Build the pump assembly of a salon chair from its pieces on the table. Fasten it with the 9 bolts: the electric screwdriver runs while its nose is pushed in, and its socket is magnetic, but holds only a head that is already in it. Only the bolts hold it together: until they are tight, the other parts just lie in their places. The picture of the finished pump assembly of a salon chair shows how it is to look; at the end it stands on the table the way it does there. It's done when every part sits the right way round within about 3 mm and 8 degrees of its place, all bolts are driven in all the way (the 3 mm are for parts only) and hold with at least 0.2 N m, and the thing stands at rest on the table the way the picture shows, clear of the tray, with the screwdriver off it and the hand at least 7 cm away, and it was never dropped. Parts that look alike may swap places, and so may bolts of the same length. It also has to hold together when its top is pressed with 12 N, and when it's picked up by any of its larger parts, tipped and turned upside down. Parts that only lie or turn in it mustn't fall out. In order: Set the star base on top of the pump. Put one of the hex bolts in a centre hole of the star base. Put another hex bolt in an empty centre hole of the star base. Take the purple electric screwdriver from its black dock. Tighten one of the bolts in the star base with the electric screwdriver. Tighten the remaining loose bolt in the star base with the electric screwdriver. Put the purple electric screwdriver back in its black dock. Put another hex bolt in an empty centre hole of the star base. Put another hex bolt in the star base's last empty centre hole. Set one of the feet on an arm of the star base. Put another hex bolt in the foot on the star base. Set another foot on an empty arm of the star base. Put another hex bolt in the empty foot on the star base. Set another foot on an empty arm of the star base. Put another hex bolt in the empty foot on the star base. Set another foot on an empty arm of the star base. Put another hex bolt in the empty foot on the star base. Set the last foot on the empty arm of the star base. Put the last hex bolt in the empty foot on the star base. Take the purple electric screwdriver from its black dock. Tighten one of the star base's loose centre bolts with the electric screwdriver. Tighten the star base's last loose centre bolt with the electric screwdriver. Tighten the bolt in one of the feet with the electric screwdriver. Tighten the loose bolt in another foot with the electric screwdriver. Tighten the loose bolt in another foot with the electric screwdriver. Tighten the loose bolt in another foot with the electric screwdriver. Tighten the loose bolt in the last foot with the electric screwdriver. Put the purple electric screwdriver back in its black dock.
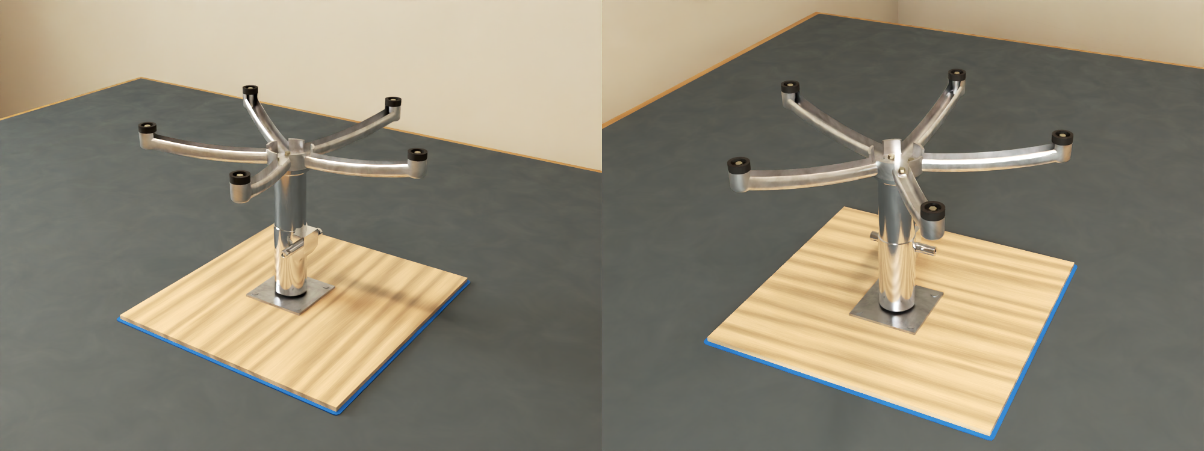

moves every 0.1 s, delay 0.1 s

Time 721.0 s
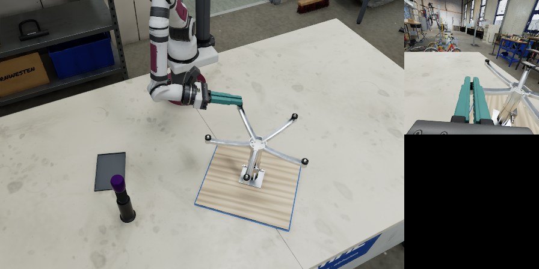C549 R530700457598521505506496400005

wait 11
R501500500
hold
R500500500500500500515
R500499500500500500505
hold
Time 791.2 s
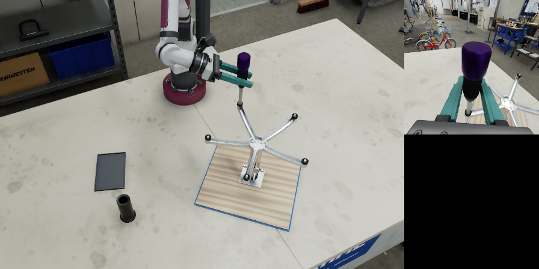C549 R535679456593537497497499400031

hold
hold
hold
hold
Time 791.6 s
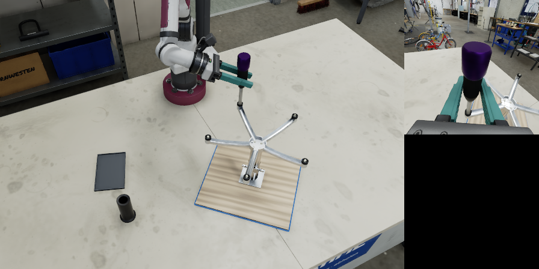C549 R535679456593537497497499400031

hold
hold
hold
hold
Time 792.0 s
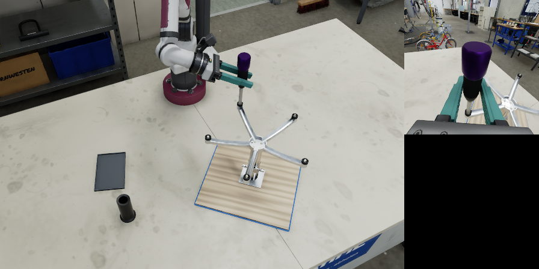C549 R536679456593537497497499400031

hold
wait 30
R500502500
R500500500
R500497500
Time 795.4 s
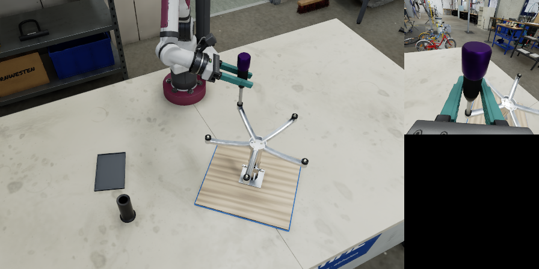C549 R536679456593537497497499400031

R500495500
R502492499
R507487496
R515486493
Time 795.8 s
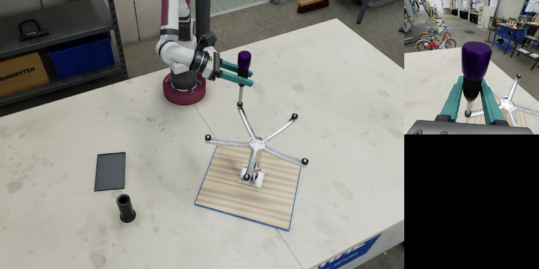C549 R536677456593538497497499400031

R524488489500501499500
R532490486
R537491484500502500500
R541493483
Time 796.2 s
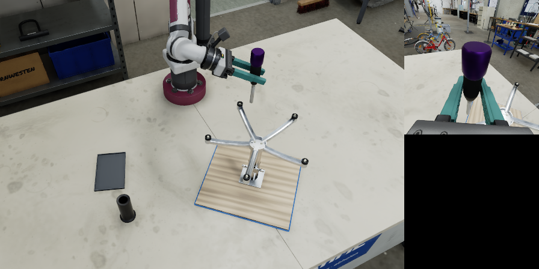C549 R546672452593538497497499400031

R543494485499502499500
R543497487499502499500
R542500489
R537502491500502499500
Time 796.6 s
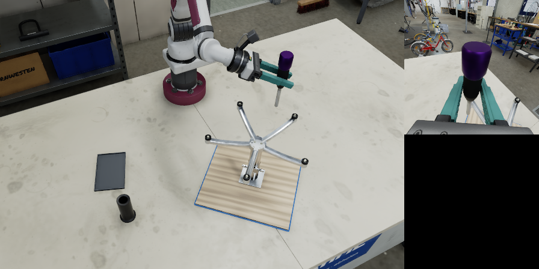C549 R564670445592538495495499400031

R529504493
R520505495
R511505498
R505504499
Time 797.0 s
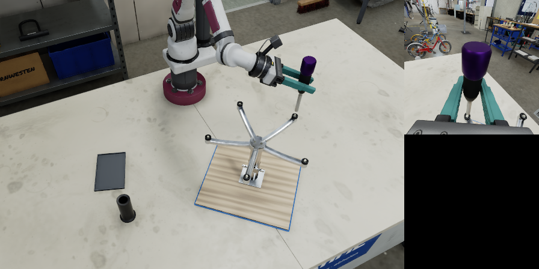C549 R577672442593537494494499400031

hold
hold
R500500501
hold
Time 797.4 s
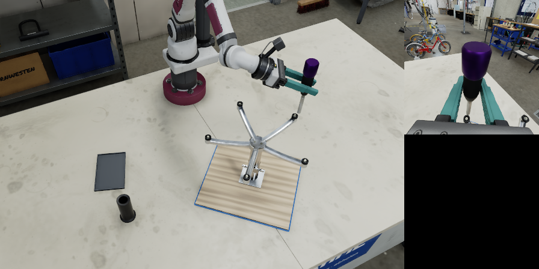C549 R578673442593537494493499400031

R500499500
hold
hold
hold
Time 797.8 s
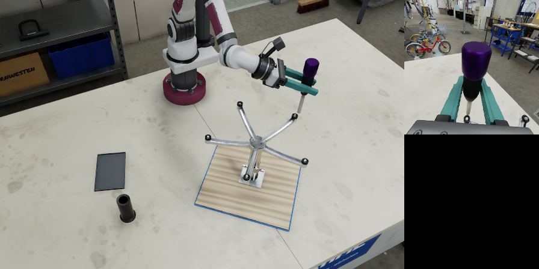C549 R578673442593537494493499400031

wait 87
R500500500
R499501501
R498502501
R497502501
R496503501
R496504501
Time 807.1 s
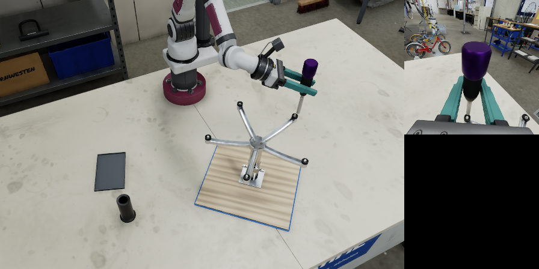C549 R578674443593537494493499400031

R497504501
R498503501
R499503500
R499503500
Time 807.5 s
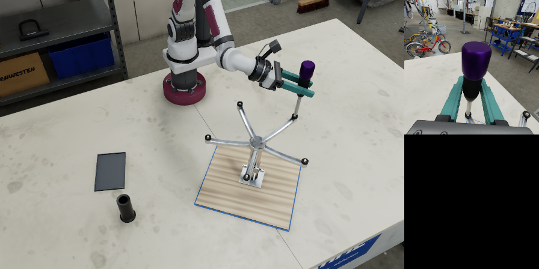C549 R576676443593537494493499400031

R500502500
R500502500
hold
R500500499
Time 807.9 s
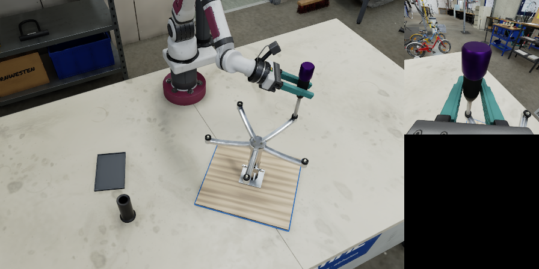C549 R576677443593537494493499400031

hold
R500501499
hold
hold
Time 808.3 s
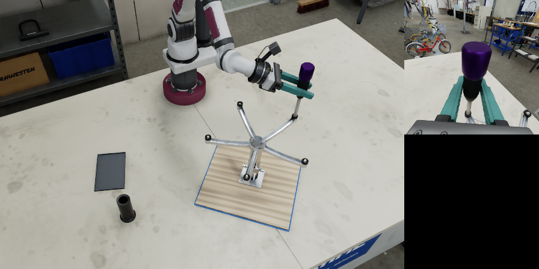C549 R576677443593537494493500400031

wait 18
R500502500
R500503500
R500504500
hold
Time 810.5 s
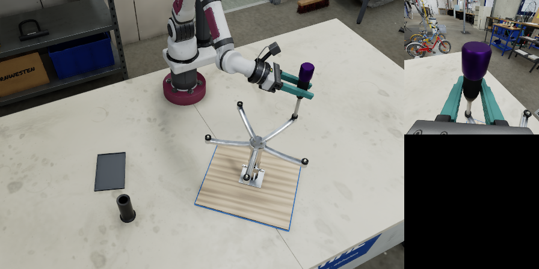C549 R576677443593537494493500400031

hold
R500503500
hold
R501504500
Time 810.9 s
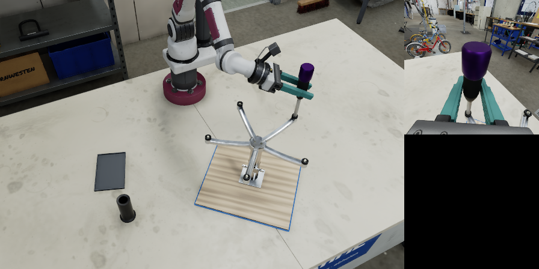C549 R576678443593537494493500400031

hold
hold
R500503500
hold
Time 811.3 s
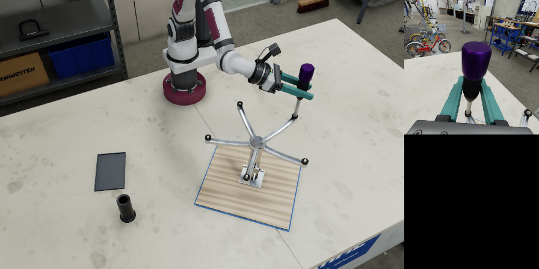C549 R576678443593537494493500400031

hold
R500504500
hold
hold
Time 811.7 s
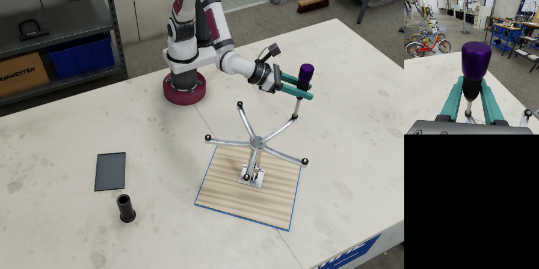C549 R576678443593537494493500400031

hold
R500504499
hold
hold
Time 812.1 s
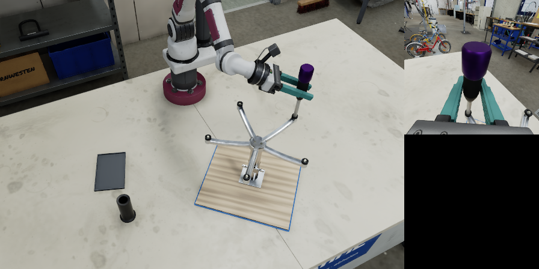C549 R576678443593537494493500400031

hold
R501504500
hold
hold
